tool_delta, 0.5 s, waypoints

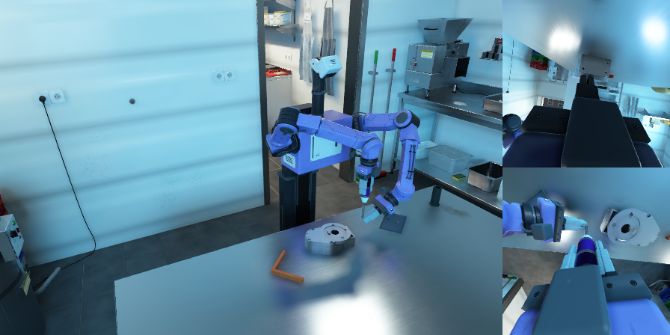R 448 730 1263, 1 100 1, -76 1 -65, 35. L 463 884 1270, -81 55 -20, 23 0 -97, 2. Base. Camera 964, -2 43 90, 100 5 0

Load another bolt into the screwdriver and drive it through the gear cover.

R500500499499500500490 L502500498500500500515 B500500500
